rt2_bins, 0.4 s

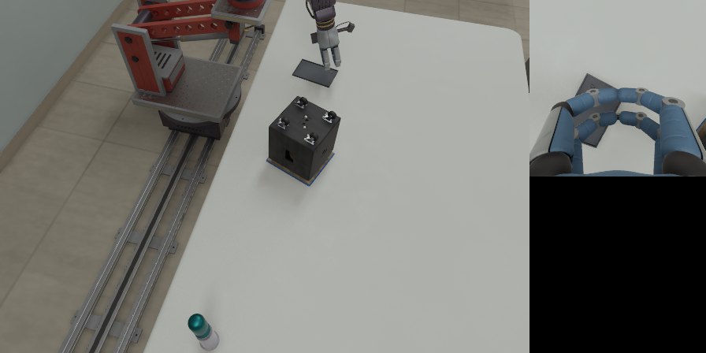R 712 -312 77, 28 -8 -96, 33 -93 17, 0, tips 19 -7 130, 18 7 130, -18 9 131, -18 -9 130. Base. Camera 770 -1397 1001, -15 52 -84, 96 27 0

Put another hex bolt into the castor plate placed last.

0 122 94 169 104 95 77 255 128 128 128 128 128 128 128 128 128 128 128 128 128 128 128
